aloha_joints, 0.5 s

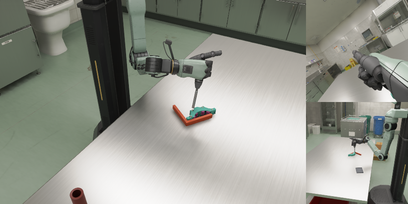R joints 52 3 119 77 -84 15, 517 -135 964, 42 86 -29, 91 -39 16, 0, tips 80 114 95, 29 41 75, 6 38 73, -15 39 78. Torso joints 539. Base. Camera 694 -1130 1542, -33 71 -63, 91 41 -1
[0.903, 0.046, 2.069, 1.348, -1.471, 0.257, 0.00, 0.080, 0.114, 0.095, 0.029, 0.041, 0.075, 0.006, 0.038, 0.073, -0.015, 0.039, 0.078, 0.539, 0.000, 0.000, 0.000]

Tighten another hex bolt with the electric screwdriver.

[0.904, 0.042, 2.069, 1.343, -1.475, 0.246, 0.00, 0.079, 0.114, 0.096, 0.029, 0.044, 0.072, 0.006, 0.041, 0.069, -0.015, 0.041, 0.074, 0.539, 0.000, 0.000, 0.000]
